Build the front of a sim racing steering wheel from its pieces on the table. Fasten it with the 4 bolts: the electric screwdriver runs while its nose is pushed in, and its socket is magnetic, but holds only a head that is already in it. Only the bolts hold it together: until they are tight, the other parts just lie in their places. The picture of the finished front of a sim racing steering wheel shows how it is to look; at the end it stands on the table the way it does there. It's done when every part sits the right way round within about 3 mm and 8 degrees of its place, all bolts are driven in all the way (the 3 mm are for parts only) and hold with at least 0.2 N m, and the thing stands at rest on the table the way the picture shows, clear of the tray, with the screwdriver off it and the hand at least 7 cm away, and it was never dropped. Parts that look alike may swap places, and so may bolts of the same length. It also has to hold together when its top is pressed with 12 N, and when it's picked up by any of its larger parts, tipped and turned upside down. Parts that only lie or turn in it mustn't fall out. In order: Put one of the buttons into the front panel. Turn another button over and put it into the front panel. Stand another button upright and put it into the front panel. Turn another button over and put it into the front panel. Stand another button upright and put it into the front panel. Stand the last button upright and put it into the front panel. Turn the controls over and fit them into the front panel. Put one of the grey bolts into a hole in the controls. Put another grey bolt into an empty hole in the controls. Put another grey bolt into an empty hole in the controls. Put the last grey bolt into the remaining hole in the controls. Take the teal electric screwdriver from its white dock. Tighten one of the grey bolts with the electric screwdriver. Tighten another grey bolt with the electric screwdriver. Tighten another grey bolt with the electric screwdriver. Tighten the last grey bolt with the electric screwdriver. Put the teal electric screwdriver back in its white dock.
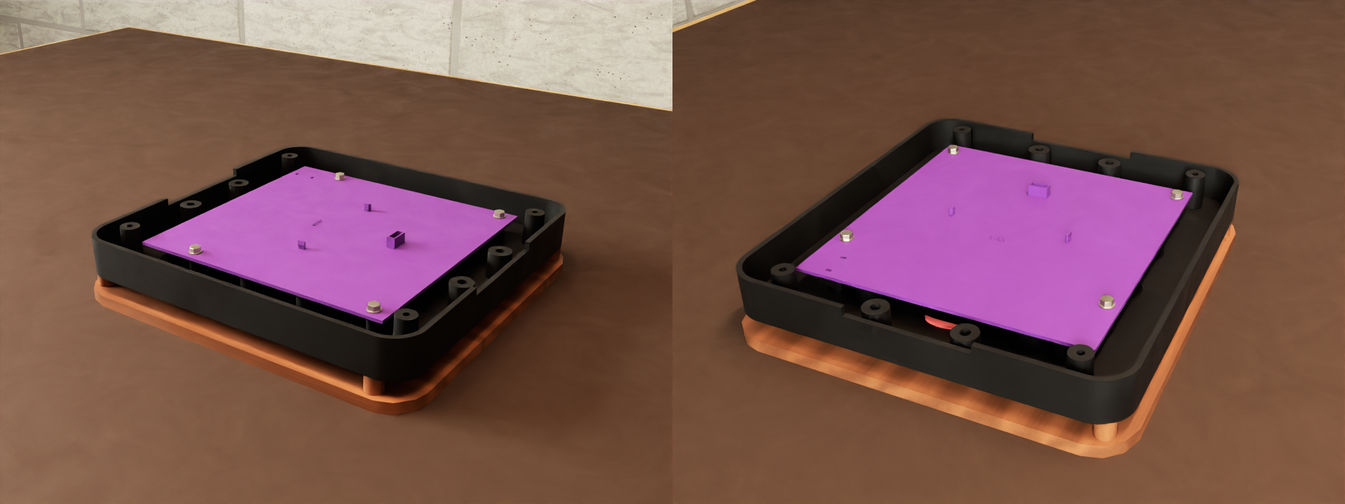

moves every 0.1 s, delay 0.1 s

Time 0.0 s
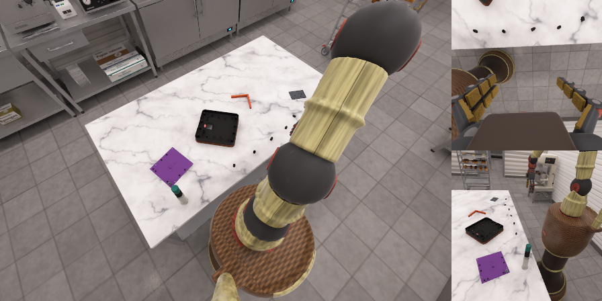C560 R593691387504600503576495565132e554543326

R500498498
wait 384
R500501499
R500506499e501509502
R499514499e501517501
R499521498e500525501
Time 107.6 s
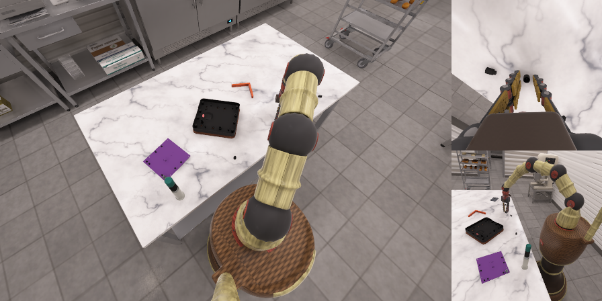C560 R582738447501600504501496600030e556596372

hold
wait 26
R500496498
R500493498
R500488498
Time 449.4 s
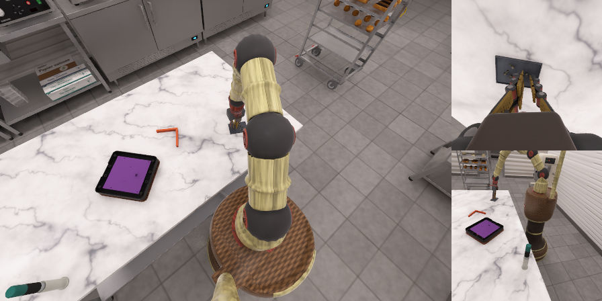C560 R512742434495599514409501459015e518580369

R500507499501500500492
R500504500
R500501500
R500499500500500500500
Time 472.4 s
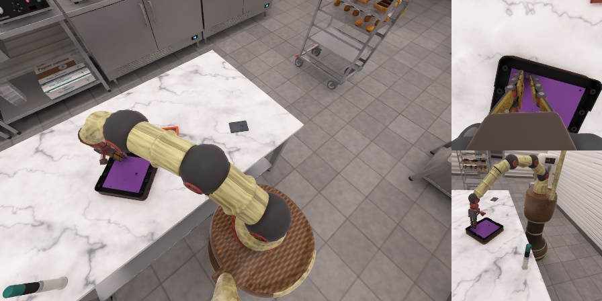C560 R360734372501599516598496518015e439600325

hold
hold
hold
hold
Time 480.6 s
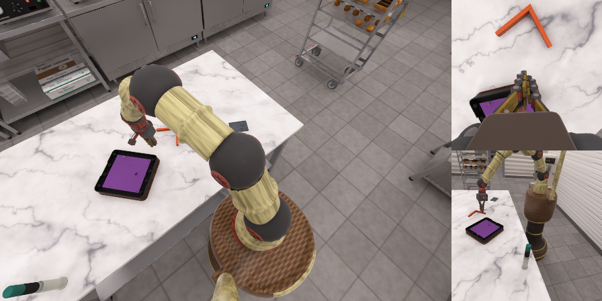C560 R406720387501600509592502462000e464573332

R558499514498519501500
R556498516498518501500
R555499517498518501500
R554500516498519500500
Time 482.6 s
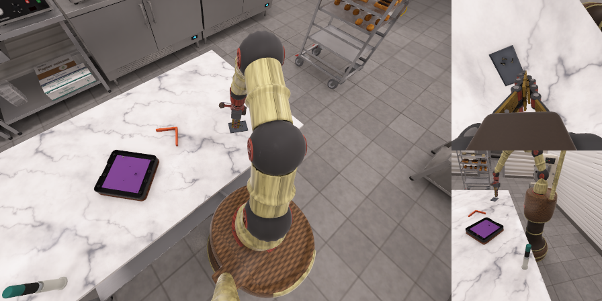C560 R514730421498600496487496401000e520572358

R540519509499515499500
R528518506500511499500
R515515503500506499500
R506510501
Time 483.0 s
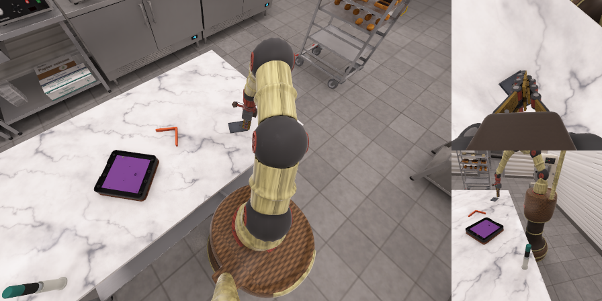C560 R528738425498600495469494405000e528579363

R501505499
R499500499501500499500
hold
R500498499
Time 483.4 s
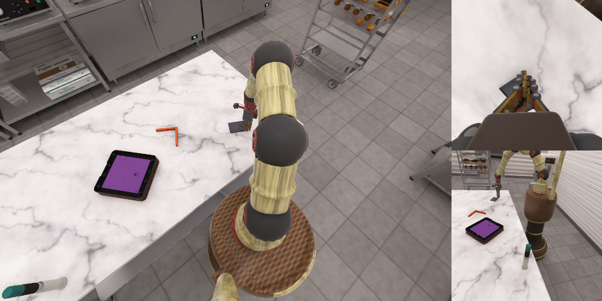C560 R529740425498600495468495405000e529582365

hold
hold
hold
hold
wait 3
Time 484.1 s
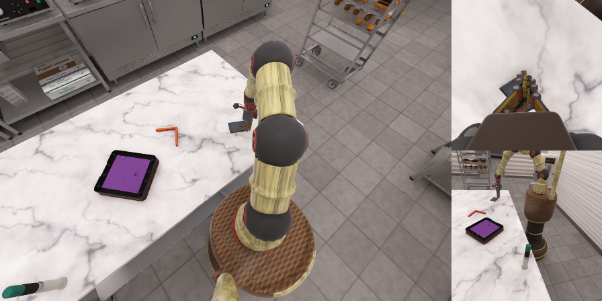C560 R529740425499600495468495405000e529582365

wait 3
R499499499
R499501500
R499503500
R498504500501500500500
R497503501
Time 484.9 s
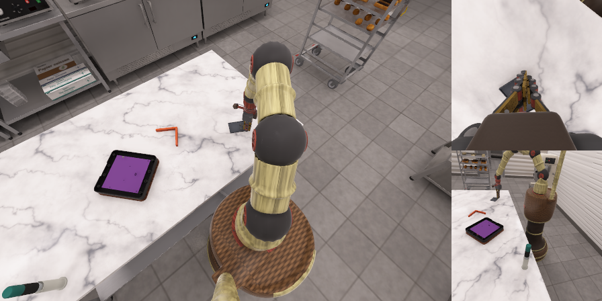C560 R529742425499600495468495405000e529583366

R496500501
R495498502
R494498501
R494498501
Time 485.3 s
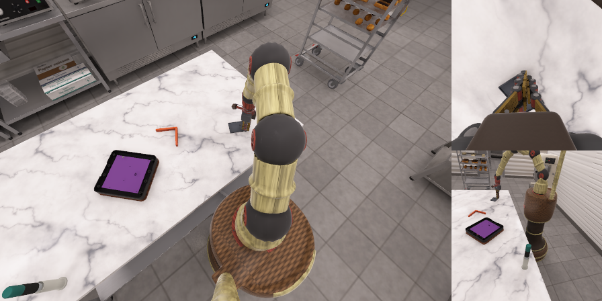C560 R527742426499600496468496405000e528584366

R494498501
R494498501
R494499500
R494499500
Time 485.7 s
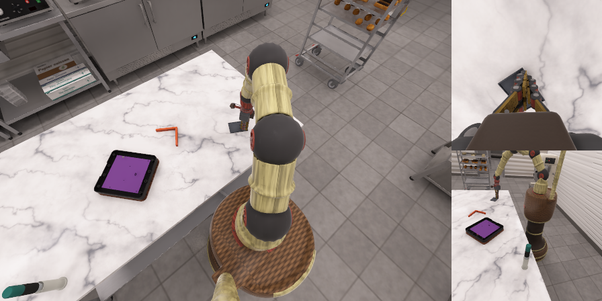C560 R525742427499600496468496405000e527584366

R493499501
R493499501
R493499501
R495497500
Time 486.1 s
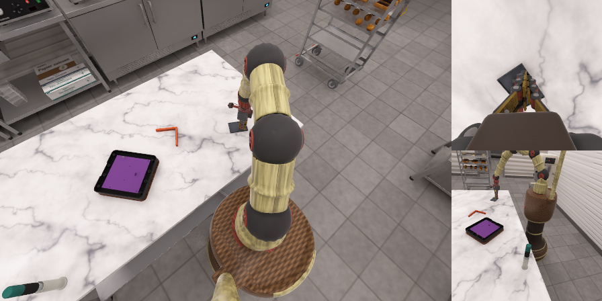C560 R522742428499600496468496405000e525584367

R497495500500501500515
R500490499
R505487497
R508486496
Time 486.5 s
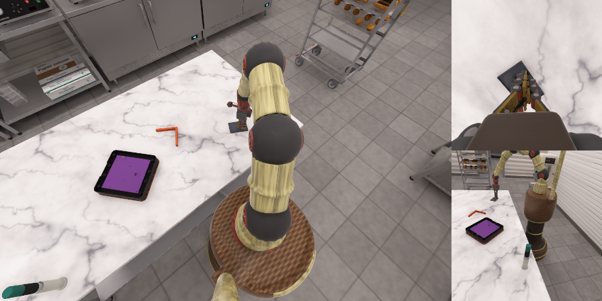C560 R521741428499600496467496406000e525584366

R508489495
R505492497
hold
hold
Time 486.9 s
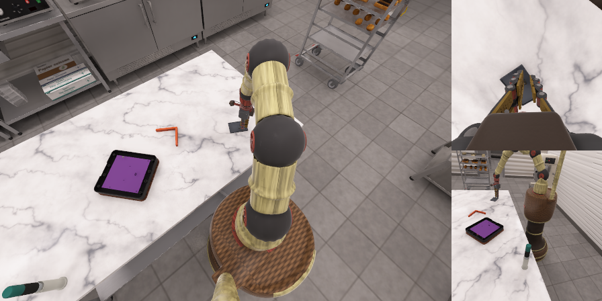C560 R524737427498600496467496406015e526580365

hold
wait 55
R501498498500499500500
R502500497499497498500
R503503496498495495500
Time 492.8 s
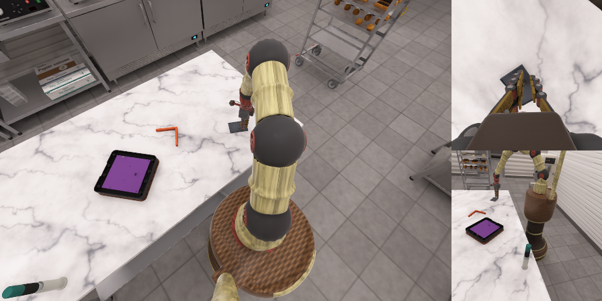C560 R524737427499600496467496406015e526580365

R504507494498492492500
R505508493498491490500
R504507495498493493500
R502503498499496496500
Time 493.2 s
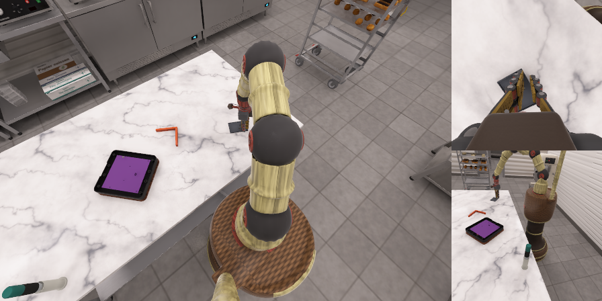C560 R526740425508599493476495403015e524583366

R500501499
R498500498
R495499499
R494498500
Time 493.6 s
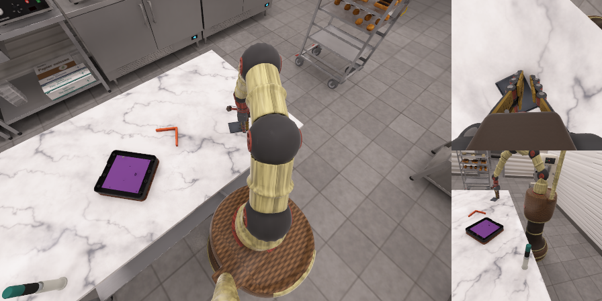C560 R526742425512599492479495402015e522584366

R493498500
R493498500
R493498500
R494498500
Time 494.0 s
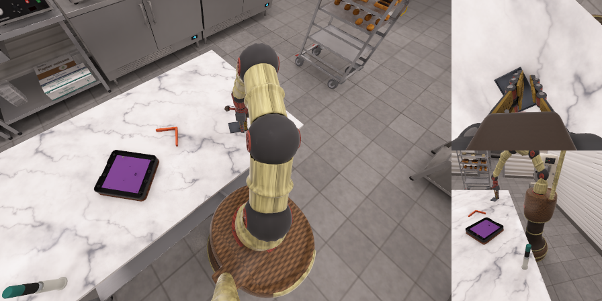C560 R524742425512599492479495402015e521585367

R494498500
R495498501
R494499501
R494499501
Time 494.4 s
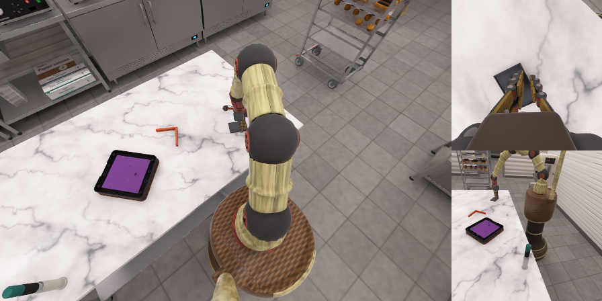C560 R521742426512599492479495402015e519585367

R494499500
R494499500
R495499500
R496499500
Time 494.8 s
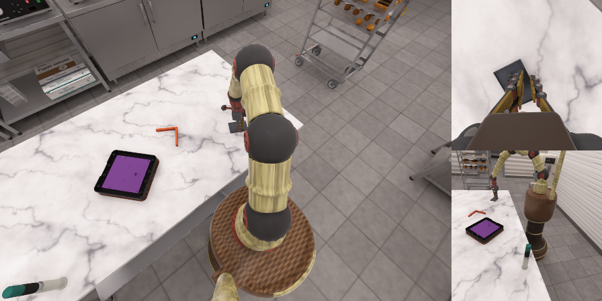C560 R519742427512599492479495402015e518585367

R498497499
R499495499
R502492498
R504489498
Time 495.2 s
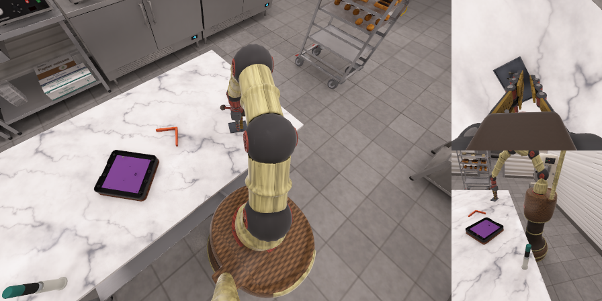C560 R518742427512599492479495402015e517585367

R505488497
R504490497
R502494498
R501496499
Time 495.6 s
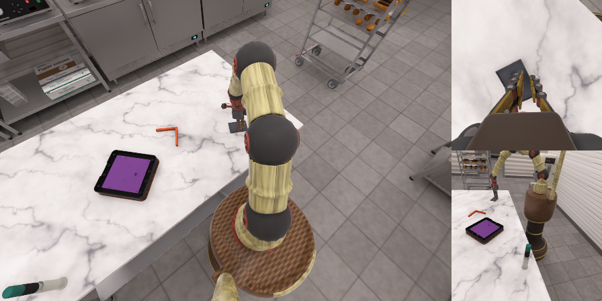C560 R520738426512599493479495402015e518582366

hold
hold
hold
hold
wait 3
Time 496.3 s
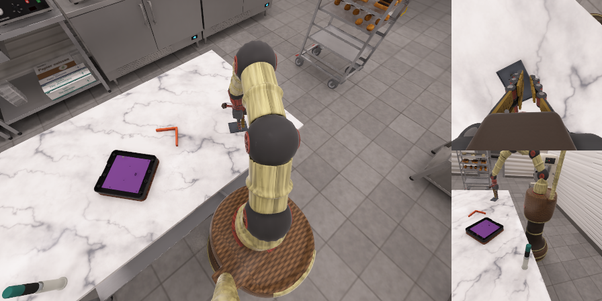C560 R520738426512599492479495402015e519582365

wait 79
R500498499500499500500
R499498499500497500500
R499498500499492500500
R499498500498487501500
R500498500497483501500
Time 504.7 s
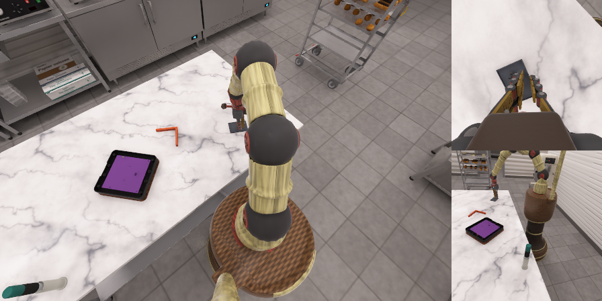C560 R520737427512599492487494401015e518582365

R500498500497481501500
R499499500497480501500
R499499499497480501500
R499498499497480501500
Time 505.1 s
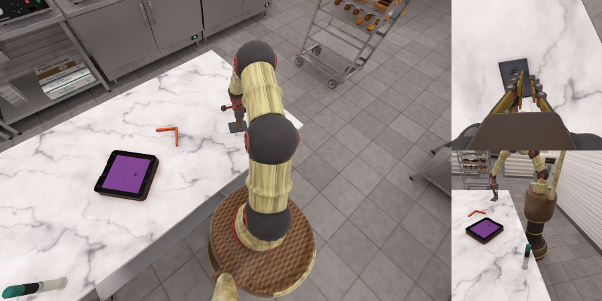C560 R519738427513599491513490401015e519582366

R499497500498479501500
R498497500498479501500
R499498500497480501500
R499498500497480501500
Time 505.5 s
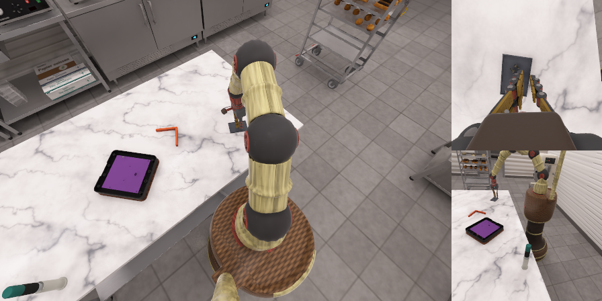C560 R519737426514599492541487410015e518582366

R499498500497480501500
R498497499497479501500
R498497499497479501500
R499497499497480501500
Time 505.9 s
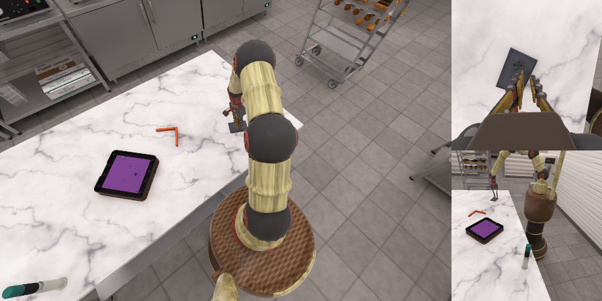C560 R519737426515598492565484426015e518582367

R500497500497480501500
R500497500497480501500
R499498500497480501500
R498498499497480501500
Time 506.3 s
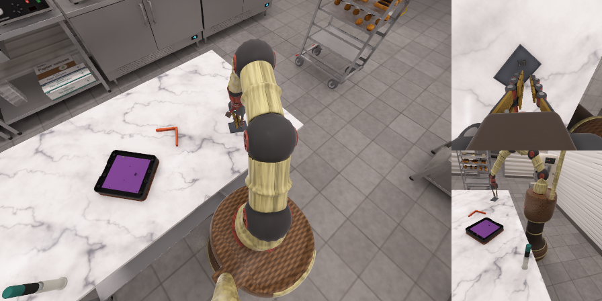C560 R519736426516598492583482448015e518582367

R498498500497479501500
R499497500497479501500
R500497500497480501500
R500498500498480501500
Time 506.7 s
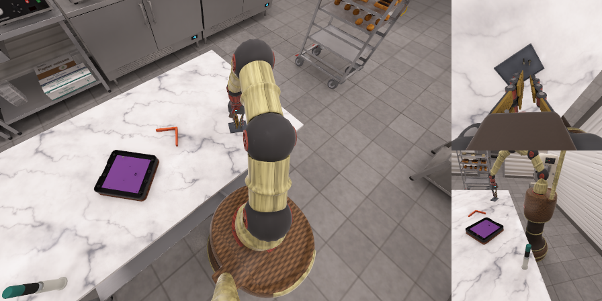C560 R519736426517598492595481475015e518582368

R499498500498480501500
R499499499497479502500
R498498500497480502500
R499498500497480501500
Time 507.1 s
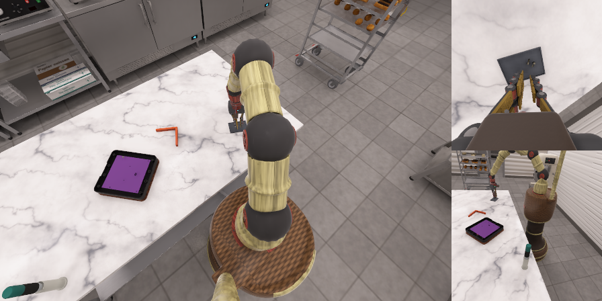C560 R519736427517598493598483504015e517582368

R499498500497480501500
R499498500497479501500
R500498500497480502500
R499497500497480502500
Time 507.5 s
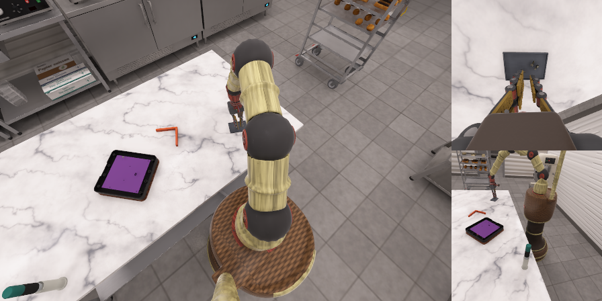C560 R519736427517598494594485532015e517583369

R499498500497480501500
R498497500497479501500
R498498500497479501500
R498498500497480502500
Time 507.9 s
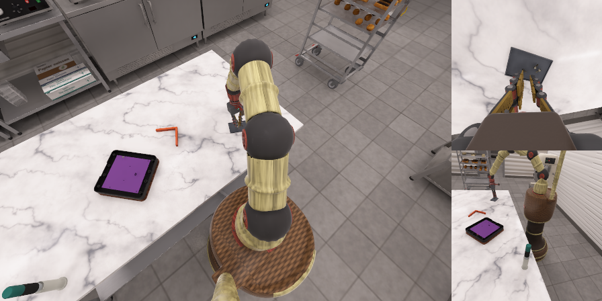C560 R519736428517598494581489558015e517583369

R499499500497480502500
R500498500498480502500
R500499499498480502500
R499499499497480502500
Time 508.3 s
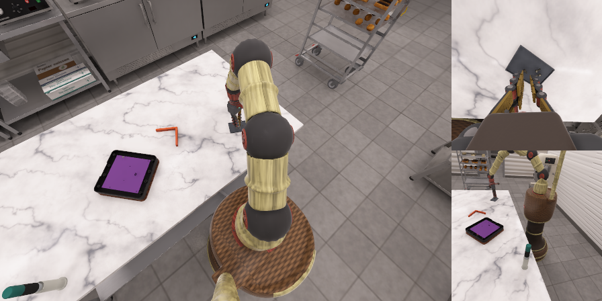C560 R519736429516599495562494579015e517583370

R499499499497480501500
R499499499497480501500
R499499500497480502500
R499502500498483502500
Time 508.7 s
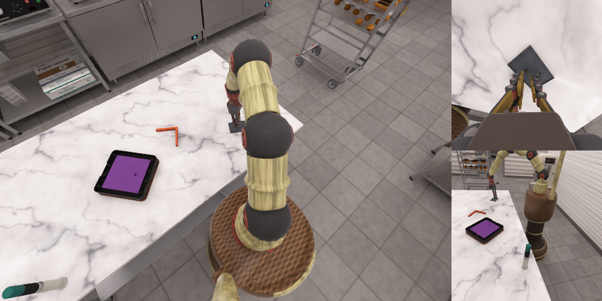C560 R519736429515599495537499593015e516584370

R499506500499487501500
R500508498499491500500
R500507498
R500504499
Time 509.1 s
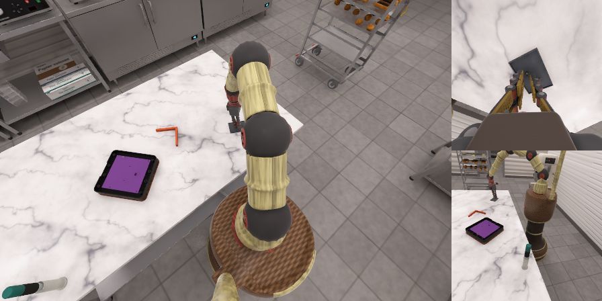C560 R519739430515599495521501598015e516586371

hold
hold
R500498498
hold
hold
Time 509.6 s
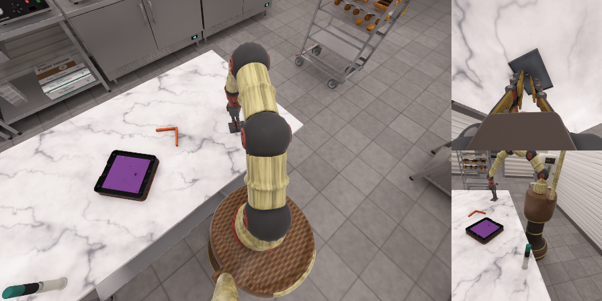C560 R519740430515599496521501598015e516587372

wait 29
R500499499
R500501499
R500503499
R500504499500500500492
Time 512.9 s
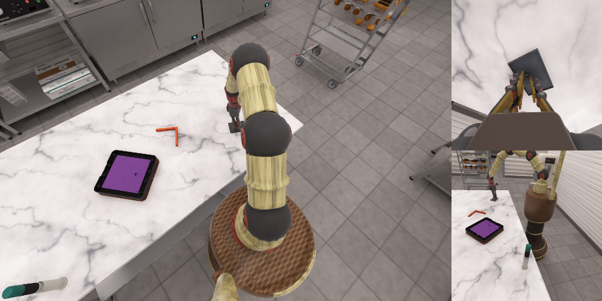C560 R519741430515599496521501598015e516587372

R500504499
R500502499
hold
hold
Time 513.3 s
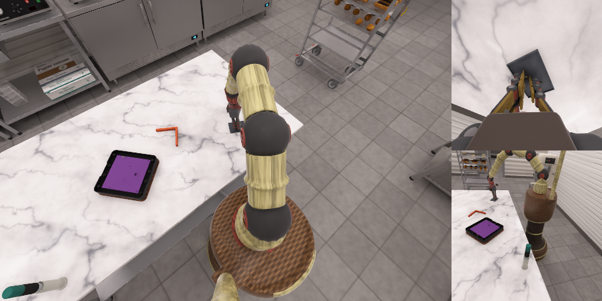C560 R519743430515599495521502598009e516589373

hold
hold
R500498499500500500497
hold
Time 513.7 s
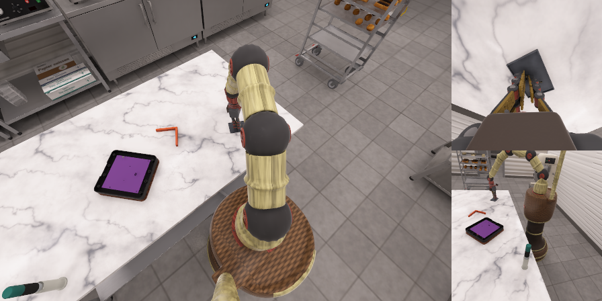C560 R519743430515599495521501598009e516589373

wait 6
R500497499
R499494499501501501500
R497490501502503502500
R495487503503507503500
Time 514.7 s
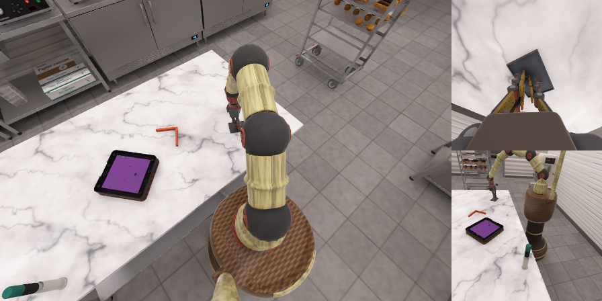C560 R519742430514599496521501598009e516589372

R490487507504511504500
R485489510505514505500
R482493512506515506500
R481498512506516507500
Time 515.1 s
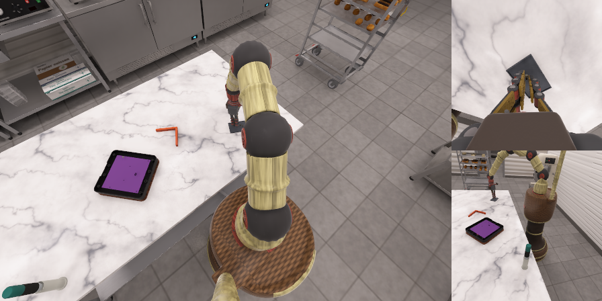C560 R515738433509600499534498594009e516585371

R483503509505515506500
R486506507503512505500
R491506503502507504500
R496503501502504502500
